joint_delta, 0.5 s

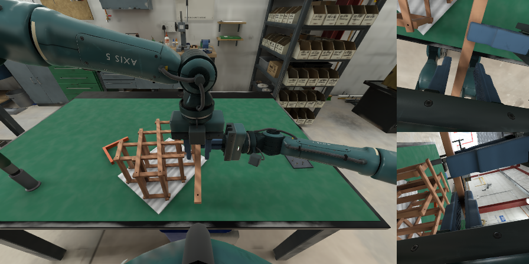R joints 72 50 -91 106 1 34 160, 427 -6 266, 0 100 0, 0 0 100, 8. L joints 122 15 -108 105 -62 74 82, 374 1 275, 1 -1 -100, 0 -100 1, 36. Torso joints 382. Base. Head 0 39. Camera 115 0 561, 77 0 -63, 0 -100 0

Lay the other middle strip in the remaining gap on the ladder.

R500500500500500500500492 L500500500498500501499464 B500500500
